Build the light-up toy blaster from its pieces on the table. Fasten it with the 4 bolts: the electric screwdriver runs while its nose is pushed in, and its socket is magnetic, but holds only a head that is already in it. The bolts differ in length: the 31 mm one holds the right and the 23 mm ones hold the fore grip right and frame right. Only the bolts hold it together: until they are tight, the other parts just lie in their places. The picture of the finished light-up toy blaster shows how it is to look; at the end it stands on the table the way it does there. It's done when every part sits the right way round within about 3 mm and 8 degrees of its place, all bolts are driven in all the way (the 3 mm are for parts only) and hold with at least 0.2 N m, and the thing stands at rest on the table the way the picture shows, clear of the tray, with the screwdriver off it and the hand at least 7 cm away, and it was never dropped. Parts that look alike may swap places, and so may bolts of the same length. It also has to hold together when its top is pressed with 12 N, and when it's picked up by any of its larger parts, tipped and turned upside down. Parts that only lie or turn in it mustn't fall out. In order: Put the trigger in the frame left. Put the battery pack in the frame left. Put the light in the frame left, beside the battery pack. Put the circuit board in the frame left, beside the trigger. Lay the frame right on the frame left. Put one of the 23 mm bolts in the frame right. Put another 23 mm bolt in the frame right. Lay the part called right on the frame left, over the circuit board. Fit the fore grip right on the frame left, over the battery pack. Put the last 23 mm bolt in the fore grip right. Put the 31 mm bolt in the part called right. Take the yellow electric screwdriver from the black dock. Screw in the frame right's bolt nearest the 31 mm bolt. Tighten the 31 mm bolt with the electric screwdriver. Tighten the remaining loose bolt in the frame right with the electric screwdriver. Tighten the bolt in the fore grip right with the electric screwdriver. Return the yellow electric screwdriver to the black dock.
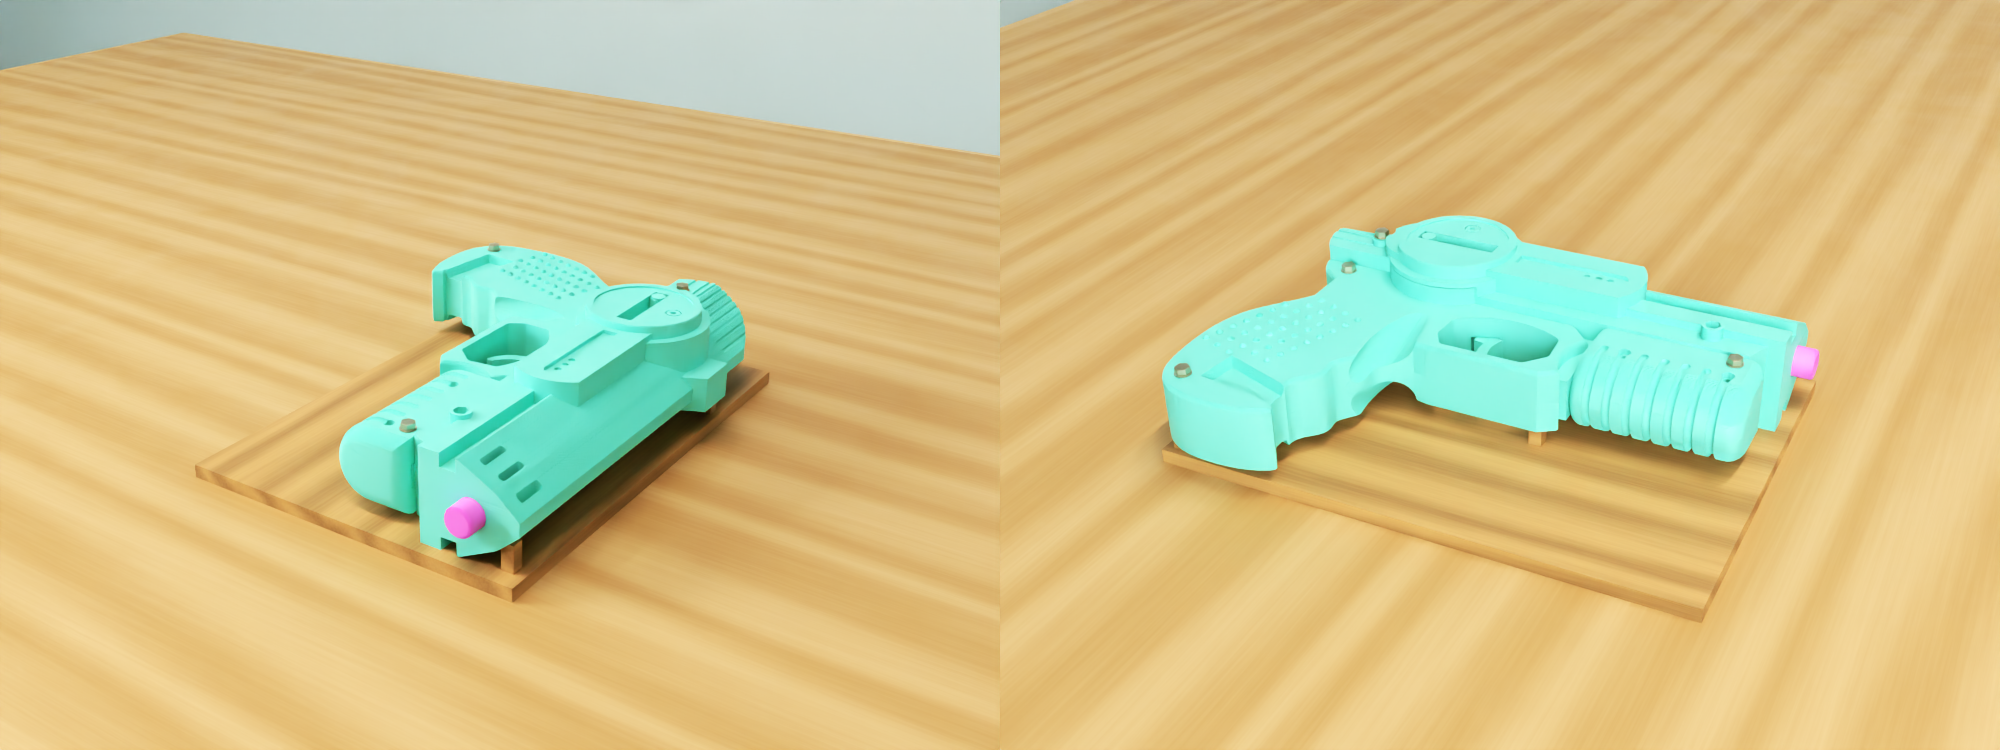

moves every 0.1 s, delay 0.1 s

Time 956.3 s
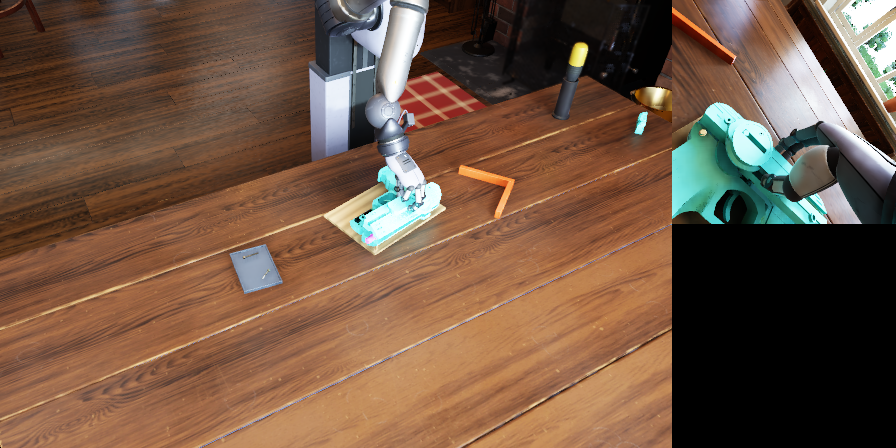C542 R541704499493600506565509424026t513519604i520557606m505557605r492536547e540600558

hold
R500500501
R501500501
R501500501
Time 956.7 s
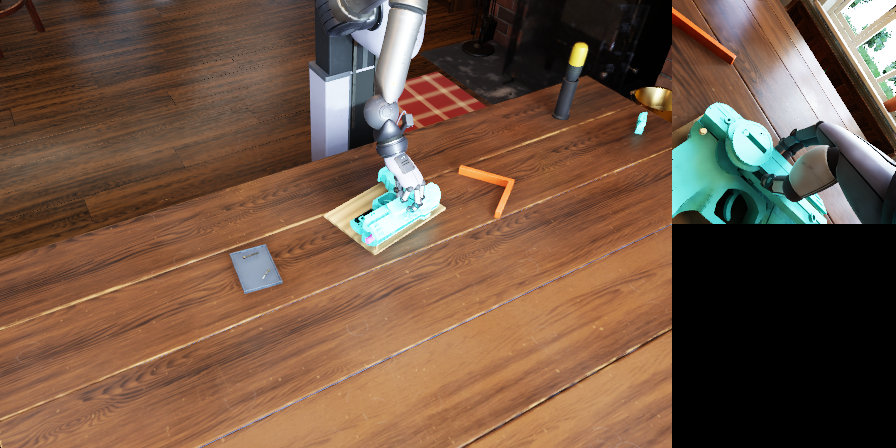C542 R541704499494600506565509424026t513519604i520557606m505557605r492536547e540600557

R500500501
R500500501
R500500501
R500500501
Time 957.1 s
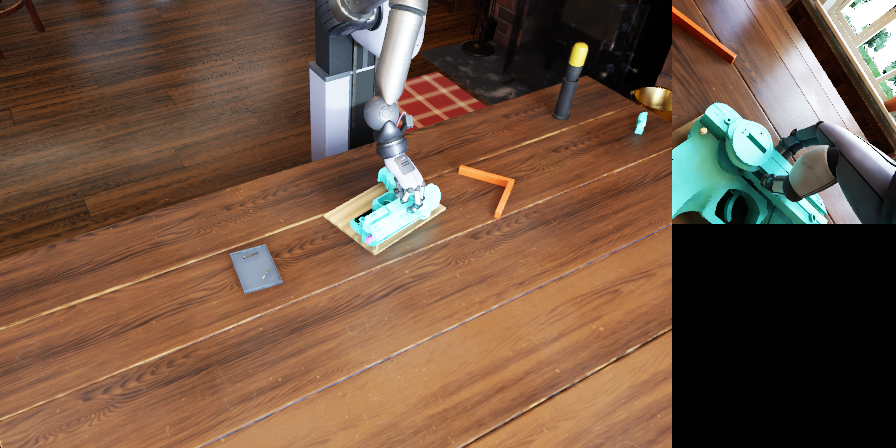C542 R541705499494600506565509424026t513519604i520557606m505557605r492536547e540600557

R500500501
R500500501
R500498501
hold
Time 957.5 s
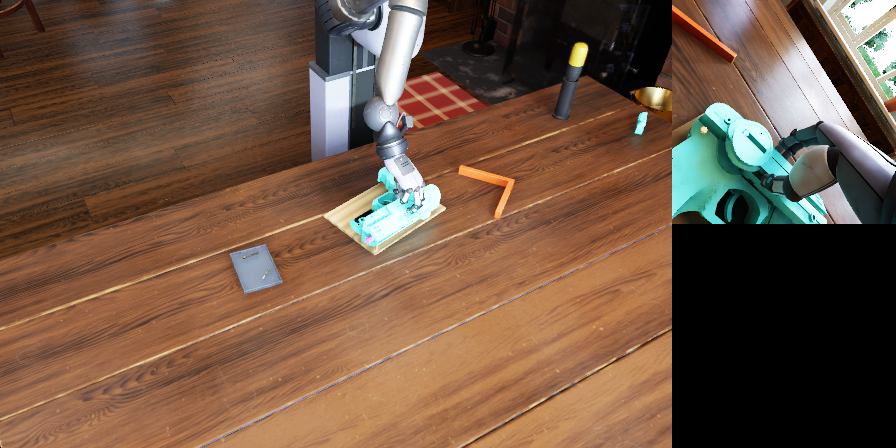C542 R541705499494600506565509424026t513519604i520557606m505557605r492536547e540601557

hold
hold
hold
hold
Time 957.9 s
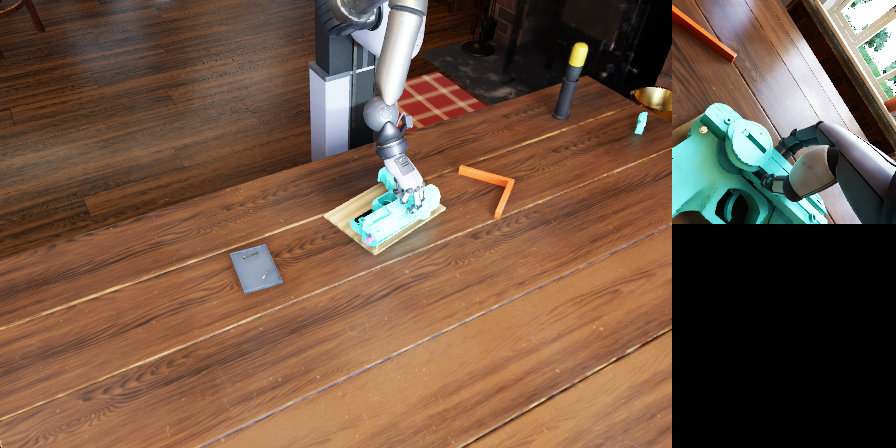C542 R541705499494600506565509424026t513519604i520557606m505557605r492536547e540600557

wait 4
R501498502
R501498502500501501500
hold
R500498502t502521494
R500498502
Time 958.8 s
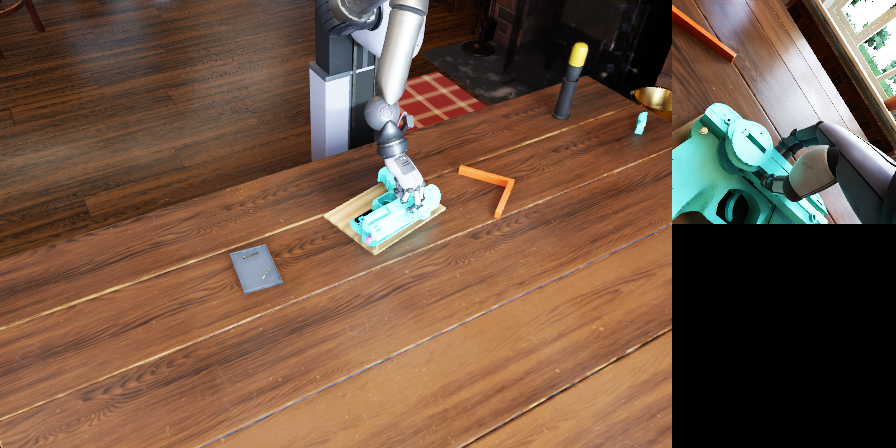C542 R541705499493600506564509424026t513519604i520557606m505557605r492536547e540600557

R501498502
R501498503
hold
R501498502
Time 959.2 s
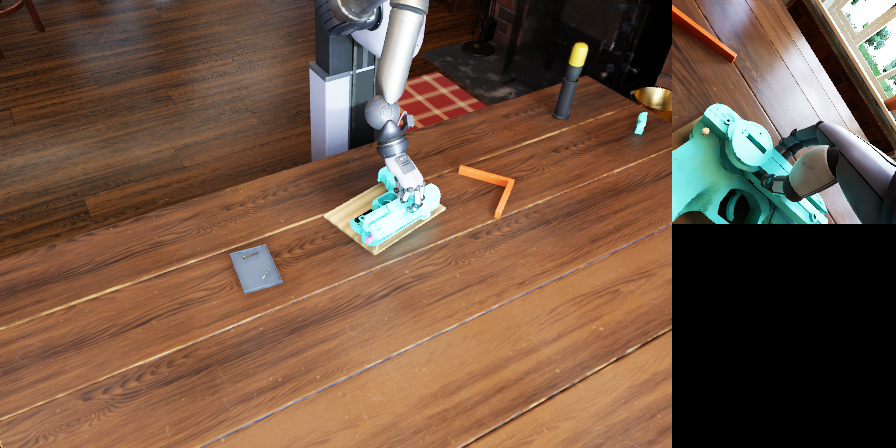C542 R541705499493600506564509424026t512519604i520557606m505557605r492536547e540600557

R501498502t503520495m500492498
Rt502519495m500490497
R501501502t499493502i501505501m500502501r500499504
R500501502499500499500t498487504i501508502r500498509
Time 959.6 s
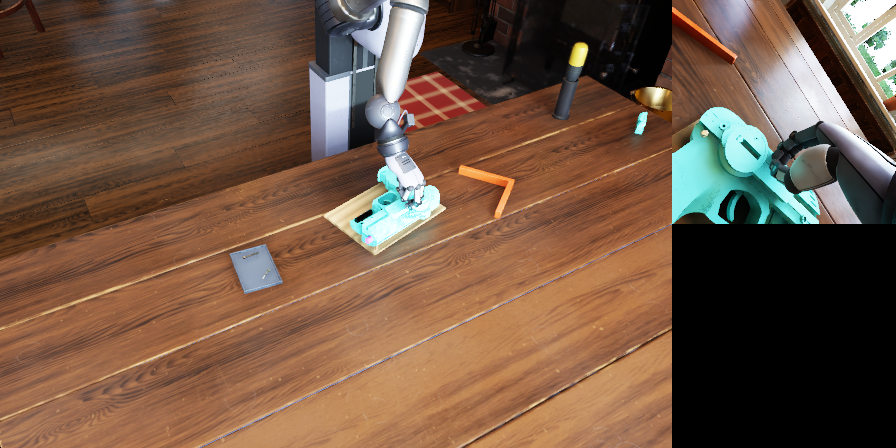C542 R541704500493600506564509424000t515537600i519547603m505550603r492536547e540600558

R500499501500500500500r500498508
Ri501506501m500504501
Ri501504501m500504501
Rm500502501
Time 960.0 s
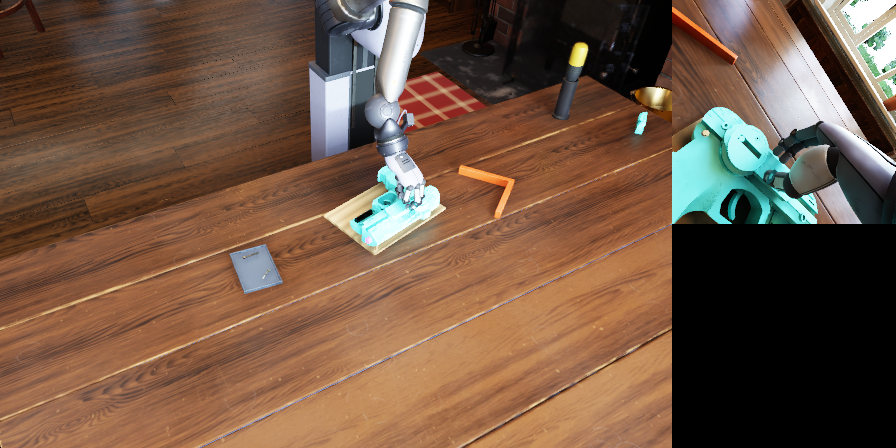C542 R541704500493600506564509424019t513523604i520556605m505555605r492534555e540600558

Ri500499500
Rm500499500
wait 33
Rt500493500i500507500m500507500
Rt500491500i500509500m500509500
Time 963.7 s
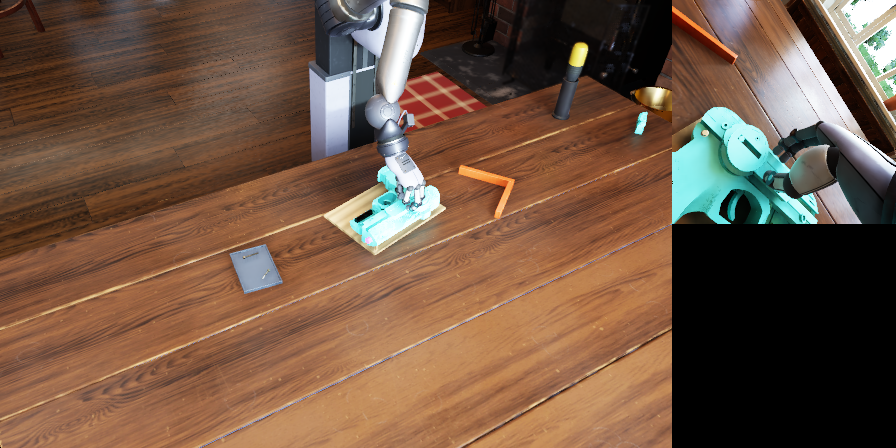C542 R541704500493600506564509424021t513523604i520556605m505556605r492534556e540600558

hold
hold
hold
hold
hold
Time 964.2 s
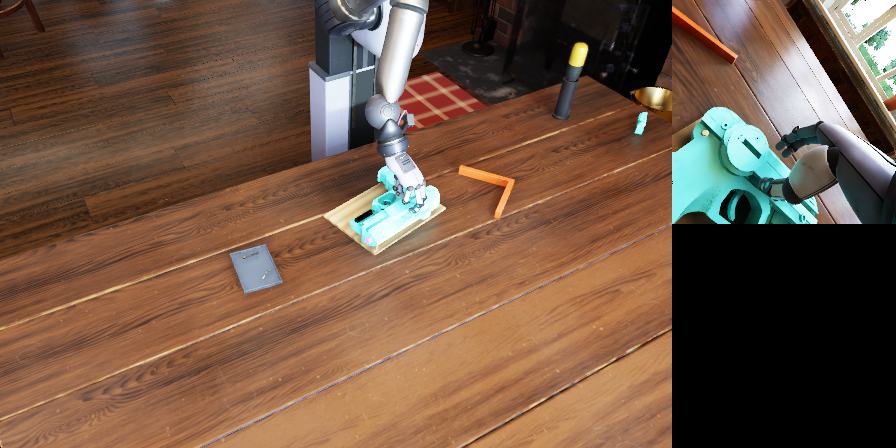C542 R541704500493600506564509424038t513514604i520564605m505565606r492534556e540600558

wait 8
R501495501
R500490500
R498484498
R495481496
R492480493
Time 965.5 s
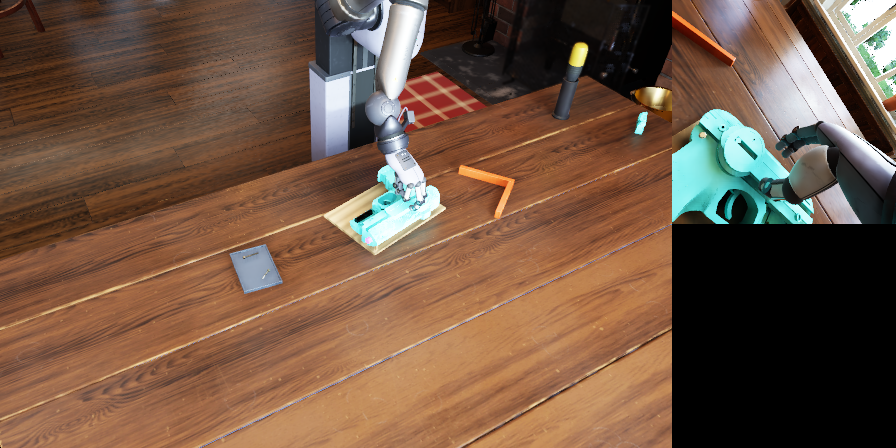C542 R541702499493600506564509424038t513514604i520564605m505565606r492534556e540598559

R488481490
R487484489
R488486489
R492491493
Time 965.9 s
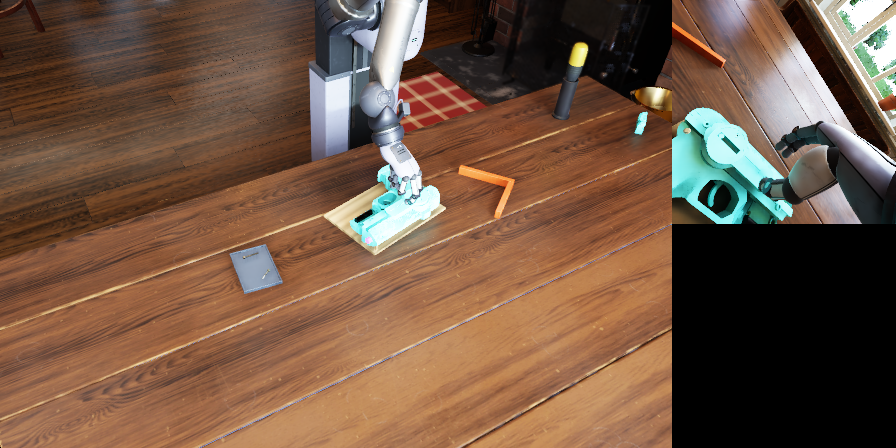C542 R537695496493600506564509424038t513514604i520564605m505565606r492534556e537596560

hold
hold
hold
hold
hold
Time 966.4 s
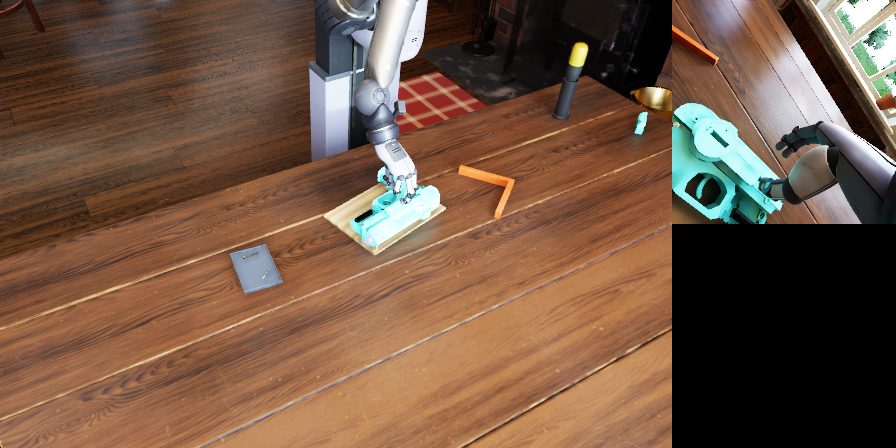C542 R535693494493600506564509424038t513514604i520564605m505565606r492534556e536596559

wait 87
Ri500501500
Rt500496501i499505501m500495498
Rt500488501i497514501m499482487
Rt500481500i496520500m499474470
Rt500481498i495517498m500480464
Rt500487498i495510497m501491473
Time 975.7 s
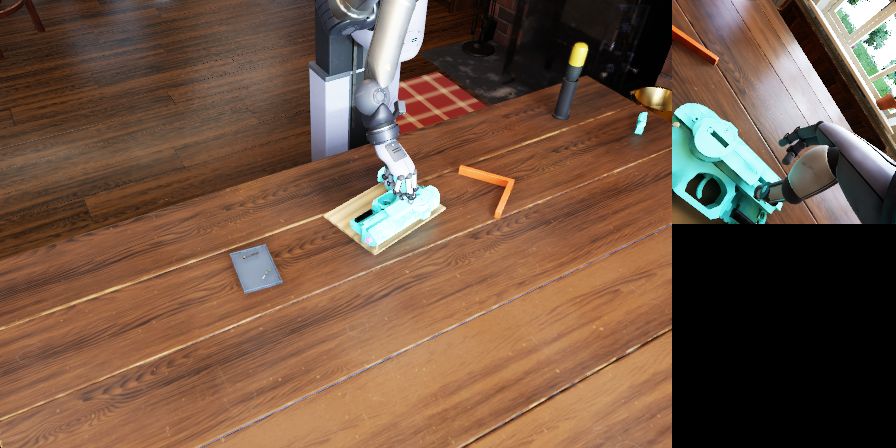C542 R535693494493600506564509424047t512503605i518579607m504546590r492534556e536596559

Rm501497489
Rm500499495
hold
hold
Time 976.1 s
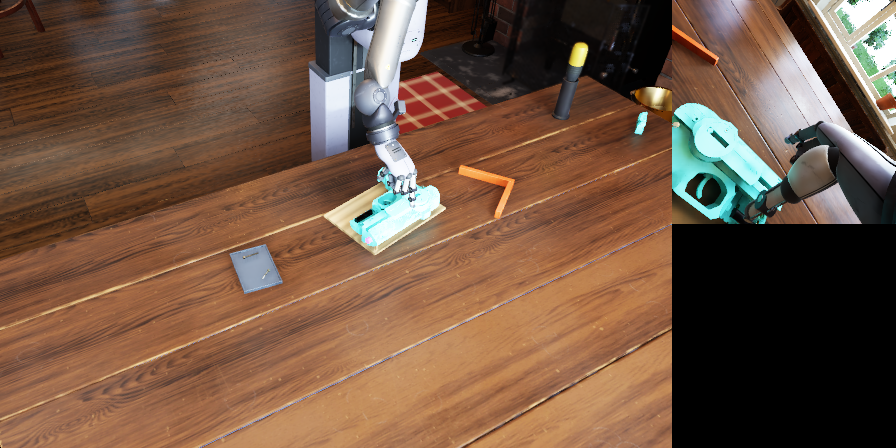C542 R535693494493600506564509424059t512490603i513586605m505536564r492534556e536596559

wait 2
Rt500501501i500501500
R501497500501503498500
R501494499502505495500
R501489497504509492500
R501486496505512490500
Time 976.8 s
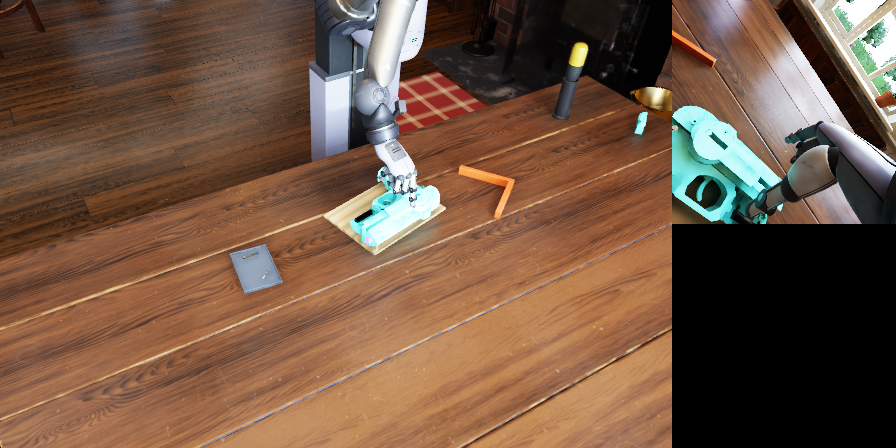C542 R535693494496600508562509422058t512491604i513587605m505536563r492534556e536596559

R500484495506514488500
R500484494506515487500
R500483494506516486500
R500483495505516485500
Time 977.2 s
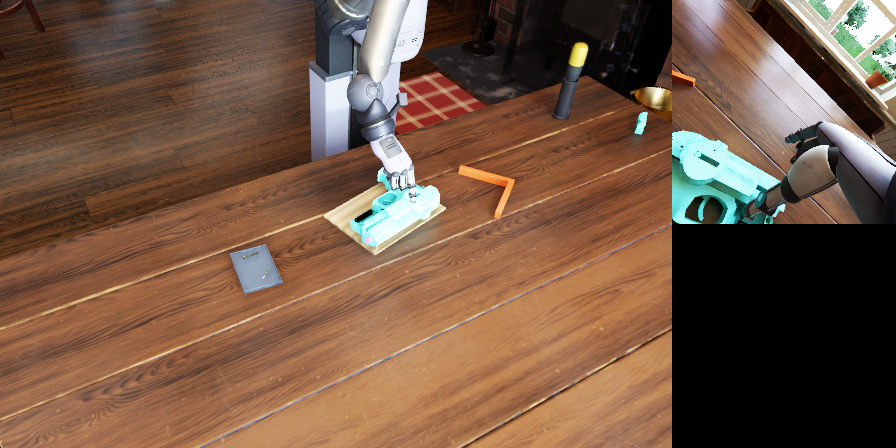C542 R536688492511598514550507414058t512491604i513587605m505536563r492534556e533594559

R500483496505516485500
R500483496504516485500
R500483495503516485500
R501483495502516484500
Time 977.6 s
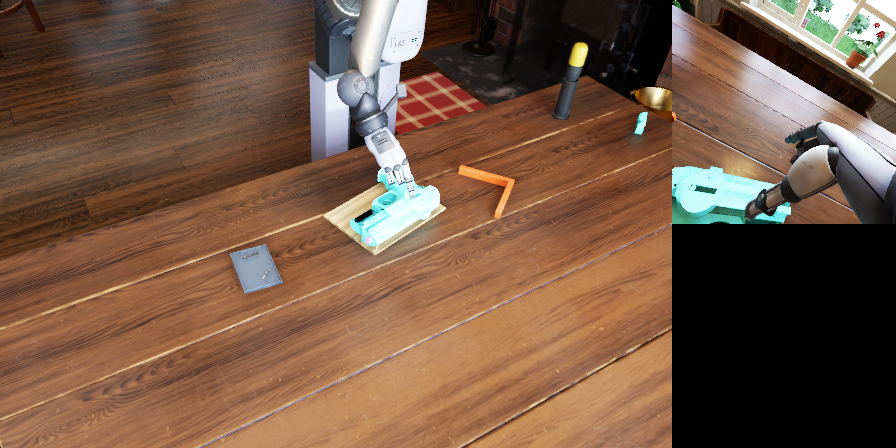C542 R537681490532593516533505406058t512491604i513587605m505536563r492534556e529592559

R501483496502516484500
R501483497501516484500
R501483497500516485500
R501484497499516485500
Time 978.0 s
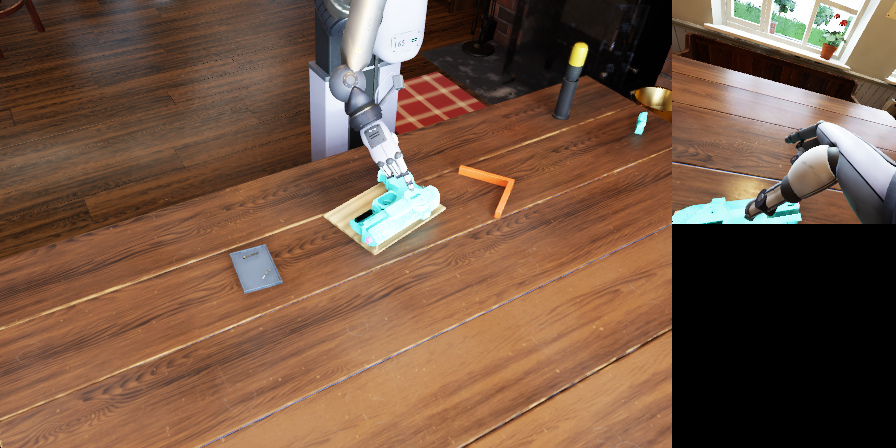C542 R537675488552585510514503401058t512491604i513587605m505536563r492534556e524589560

R501484497499516485500
R501484498498516485500
R501483498497516485500
R501483498496516485500
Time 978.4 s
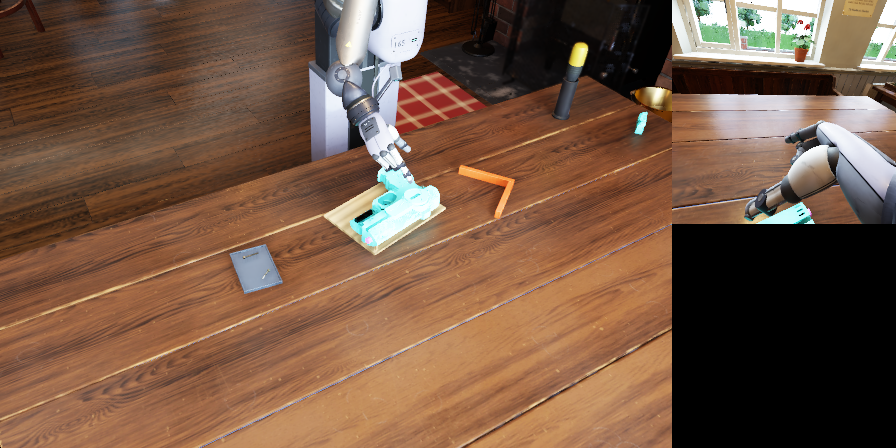C542 R538669486568574497494501400058t512491604i513587605m505536563r492534556e520586562

R501483498495516485500
R502484498495516485500
R502485498494515486500
R502486498494514487500
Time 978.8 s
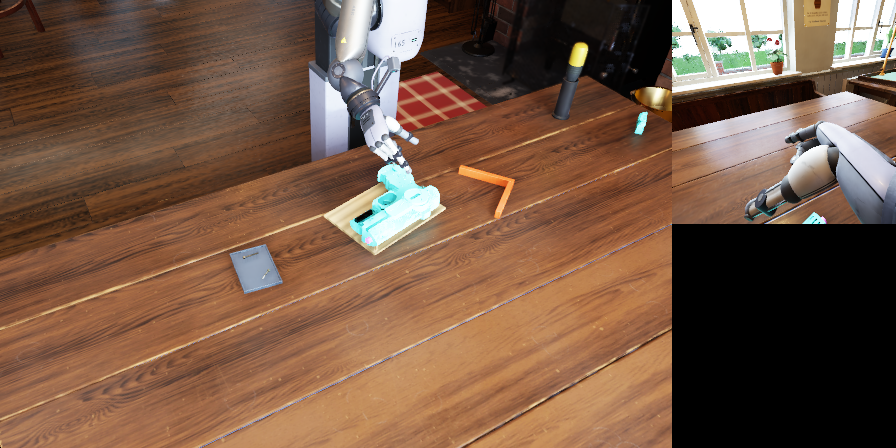C542 R539662484578559479475498403058t512491604i513587605m505536563r492534556e519584565

R502487498495512489500
R502489499496510491500
R502493500
R501496500499503498500
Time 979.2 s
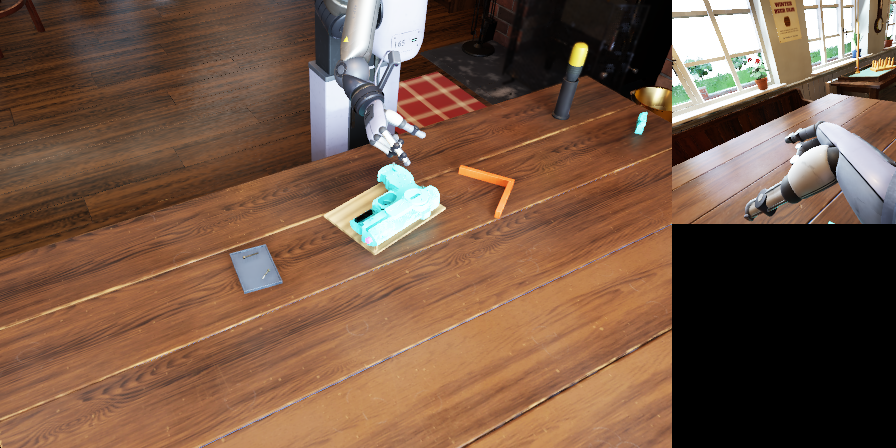C542 R539657482581546463459498409058t512491604i513587605m505536563r492534556e522583567

hold
hold
R501500501
hold
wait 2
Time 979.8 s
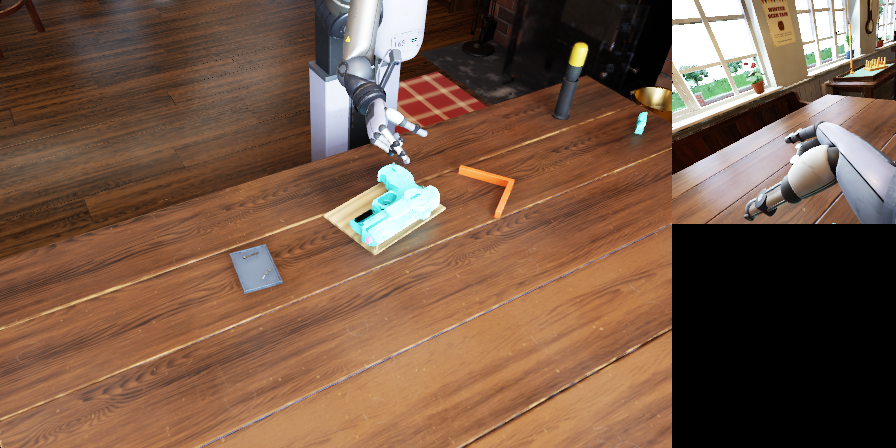C542 R539657482581544460457498410058t512491604i513587605m505536563r492534556e522583568

B500502500
B499507500
B498513500
B497519500
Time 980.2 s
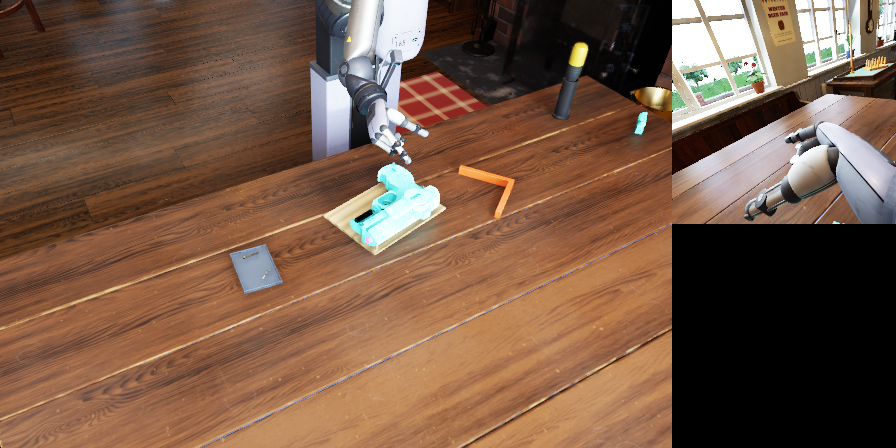C542 R540657483581544461457498410058t512491604i513587605m505536563r492534556e523583568

B496525500
B495531500
B494536500
B493541500
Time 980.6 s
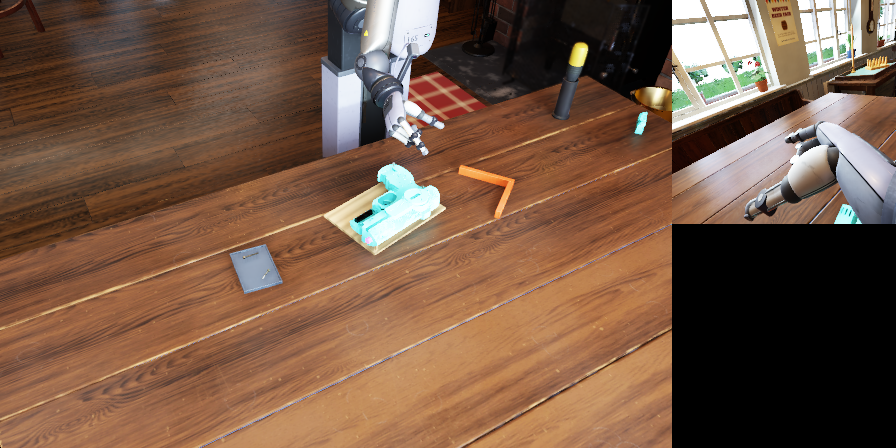C542 R550657490581544460457498410058t512491604i513587605m505536563r492534556e532583575

B493546501
B492551501
B491555500
B491559500
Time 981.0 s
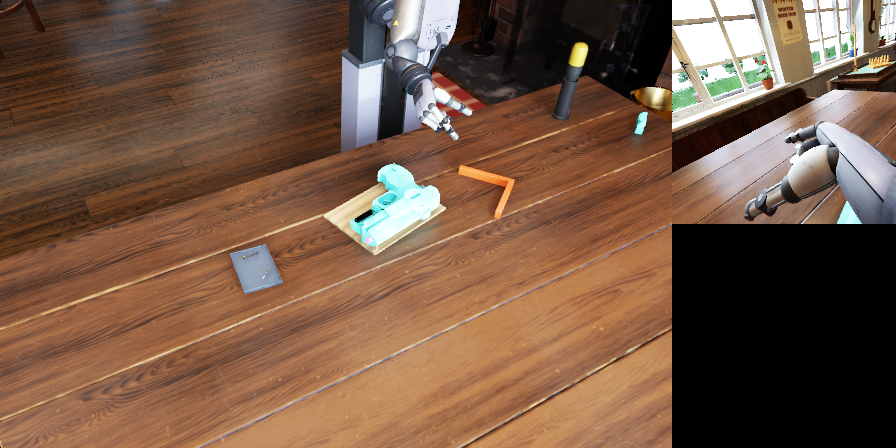C542 R566657503581544461457498410058t512491604i513587605m505536563r492534556e547583587

B491562500
B490565500
B489568500
B489570501
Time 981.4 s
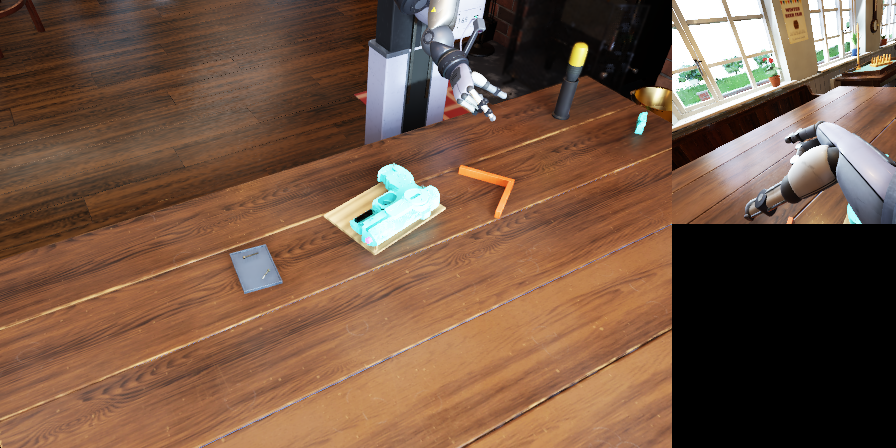C542 R588657520581544461457498410058t512491604i513587605m505536563r492534556e568583604

B489572501
B488573500
B488573500
B488573500
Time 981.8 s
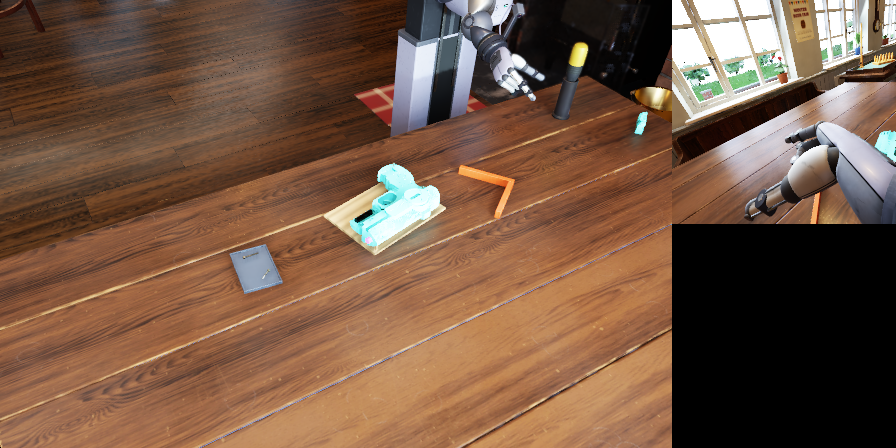C542 R613657540581544461457498410058t512491604i513587605m505536563r492534556e593583624

B489573500
B489573501
B489571501
B489569500
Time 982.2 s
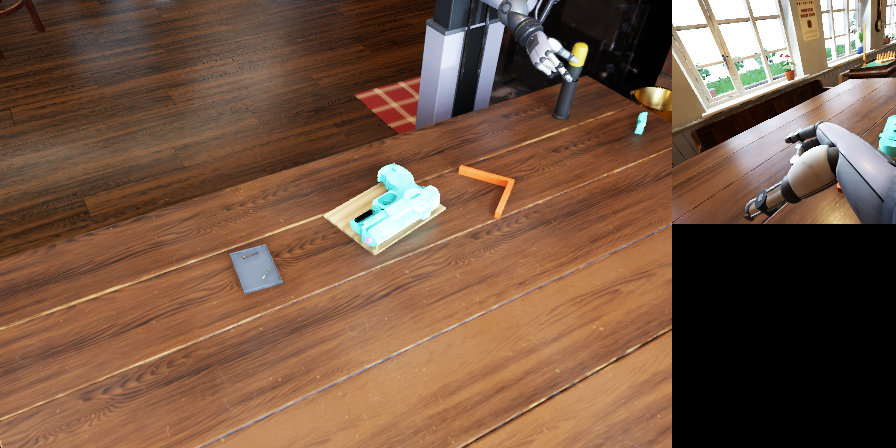C542 R638657560581544461457498410058t512491604i513587605m505536563r492534556e618583643

B489567500
B490565500
B490561500
B491557500
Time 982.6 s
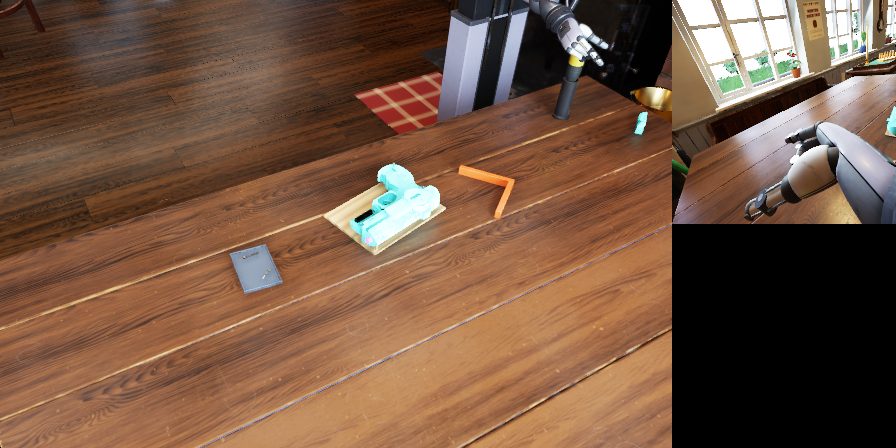C542 R660657578581544461457497410058t512491604i513587605m505536563r492534556e641583662

B491554501
B492550501
B493545500
B494539500
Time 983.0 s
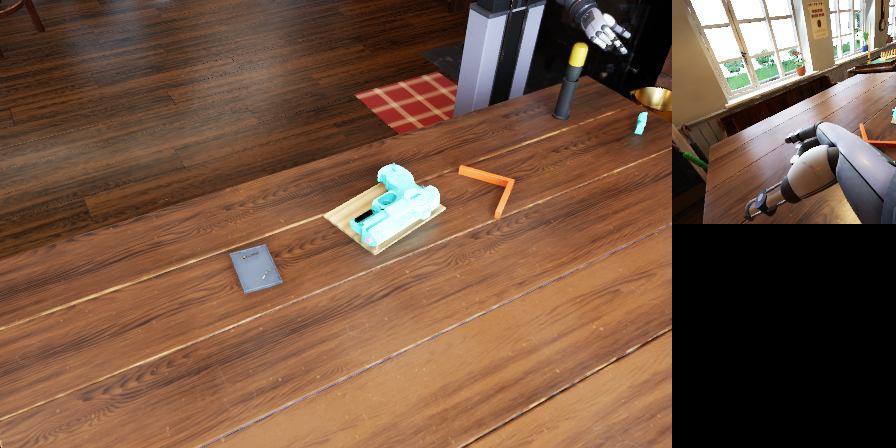C542 R679657593581544461458497409058t512491604i513587605m505536563r492534556e659583677

B495534500
B496529500
B496524500
B497518500
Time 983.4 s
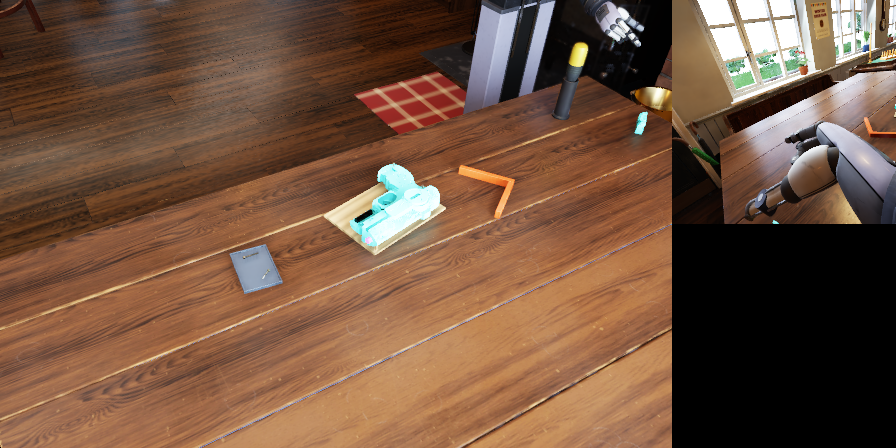C542 R690657602581544461458497409058t512491604i513587605m505536563r492534556e671583687

B498511500
B499505500
hold
hold
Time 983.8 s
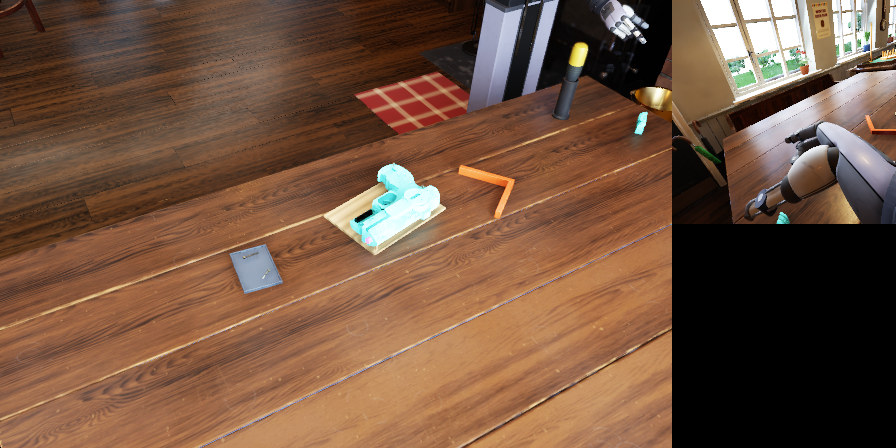C542 R693657605581544461458497409058t512491604i513587605m505536563r492534556e676583690

hold
hold
hold
hold
hold
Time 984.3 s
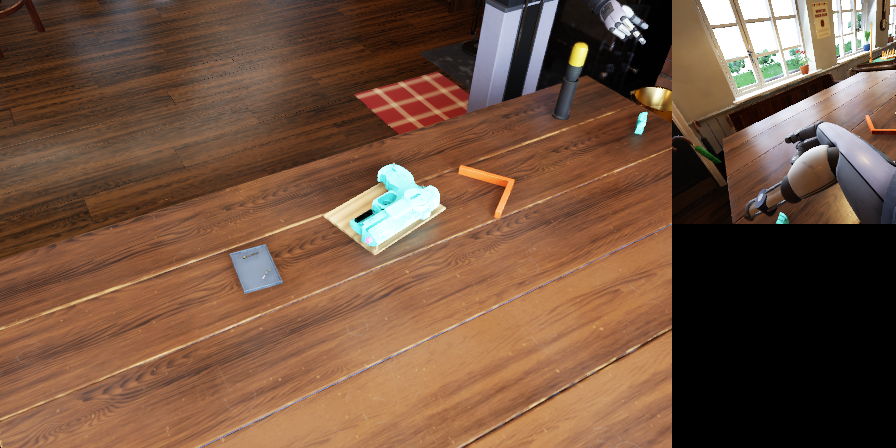C542 R693657604581544461458498409058t512491604i513587605m505536563r492534556e675583690

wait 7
R501503501
R502512500
R502524500
R502535500
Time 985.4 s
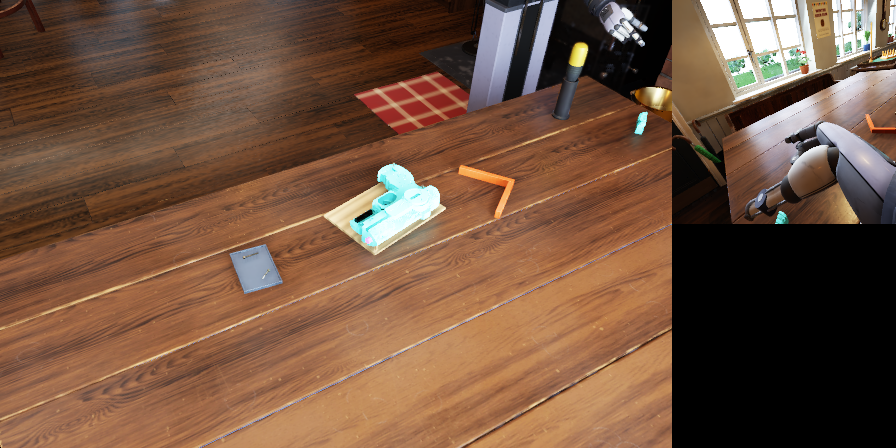C542 R693659604581544461458498409058t512491604i513587605m505536563r492534556e676584689

R502543500
R502549500e511533467
R502552500500501500500
R503553501
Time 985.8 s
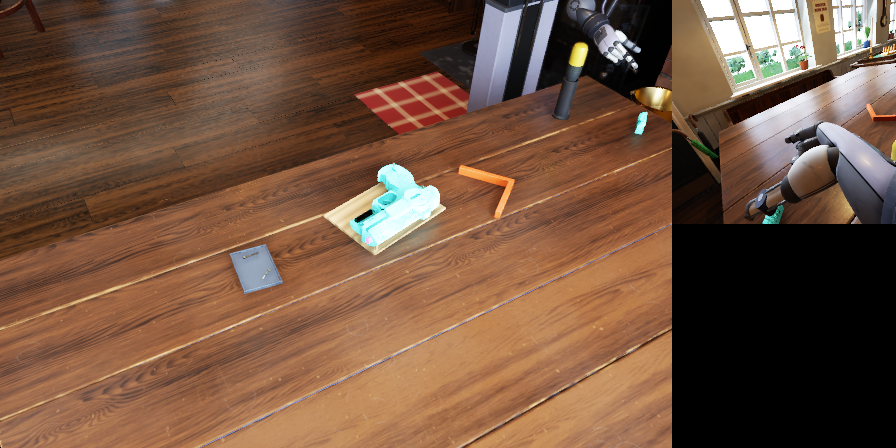C542 R693675604581544461458498409058t512491604i513587605m505536563r492534556e678592679

R503552501499501500500
R501551501e506543472
R501547501
R501539501
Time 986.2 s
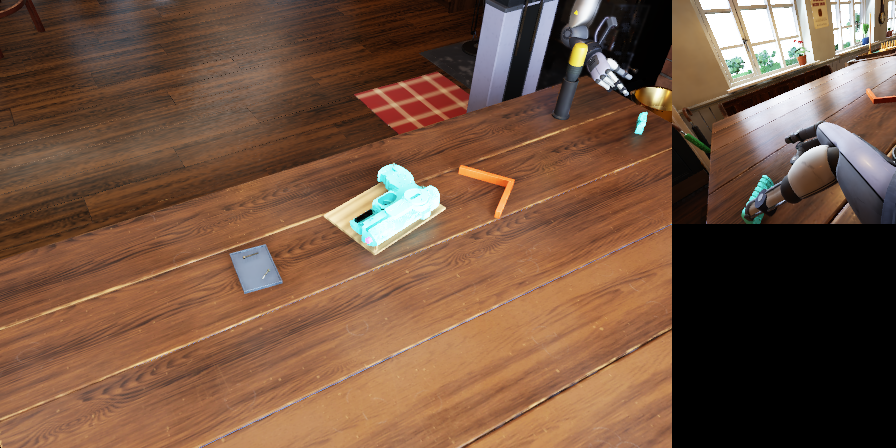C542 R694694604581544460457497410058t512491604i513587605m505536563r492534556e681607668

R502530501
R501522501
R501515500
R501508501
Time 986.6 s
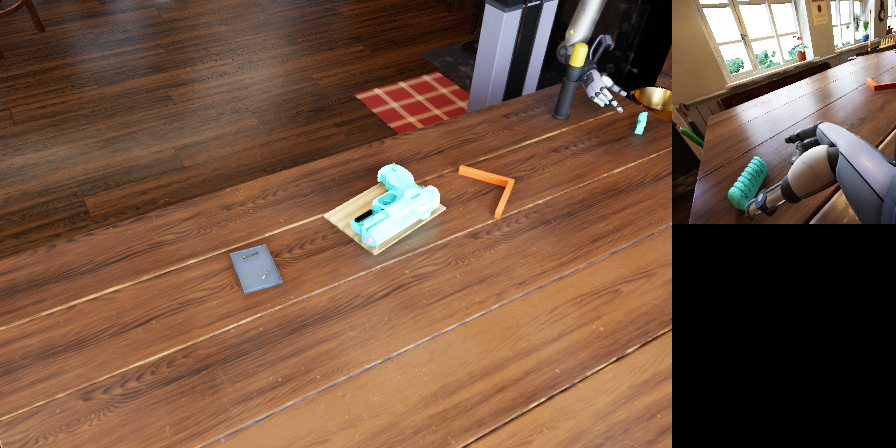C542 R694705604581543460457497410058t512491604i513587605m505536563r492534556e682618663

R501503501
hold
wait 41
R502500500
R510502496
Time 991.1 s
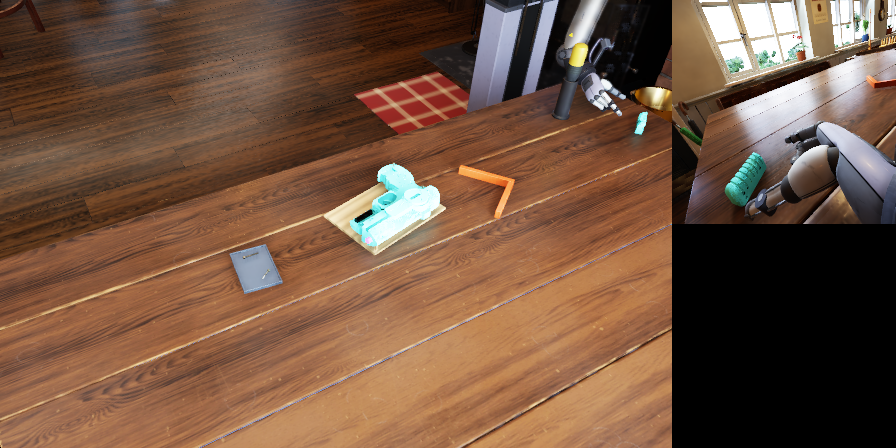C542 R694706604581544460457497410058t512491604i513587605m505536563r492534556e682620662

R520504492e510507502
R528507488500499500500
R531509487
R527511489500499500500
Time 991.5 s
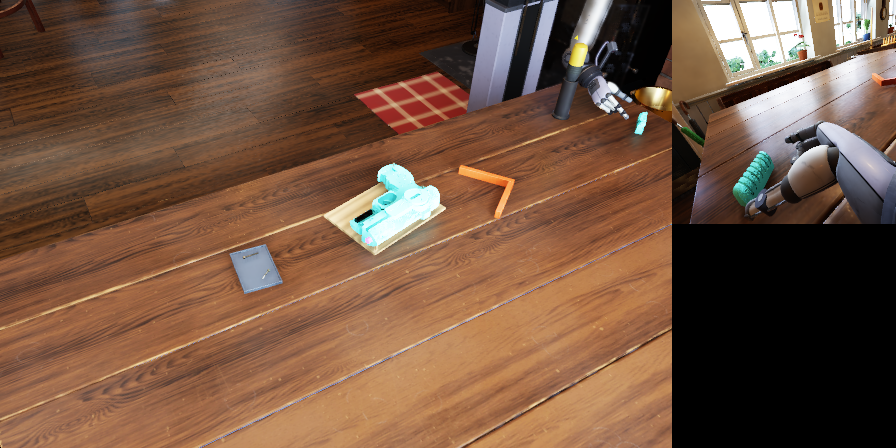C542 R700708601581544460457497410058t512491604i513587605m505536563r492534556e684622662

R520513493500499500500
R511513497
R505512499
R502510500
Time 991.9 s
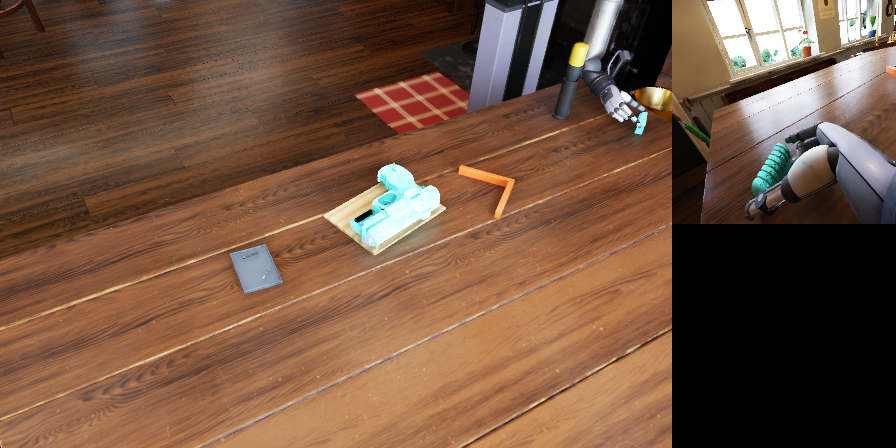C542 R708713598581543461458497409058t512491604i513587605m505536563r492534556e687627662

R501507501
R500504501
hold
hold
